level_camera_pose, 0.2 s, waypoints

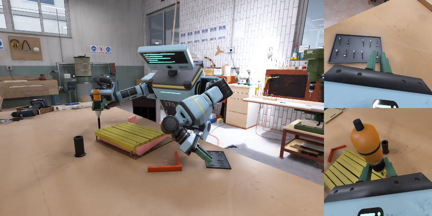R -338 209 942, 1 57 -82, -100 0 -1, 35. L 187 362 681, 76 60 -25, -31 0 -95, 13. Base. Camera 1153, 0 22 98, 100 0 0
R416552486501557418400500499035 L547591420576560475469500405013 B500500500

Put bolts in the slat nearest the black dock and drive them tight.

R416552486501557418400499499000 L547591420575562475468500405013 B499500500
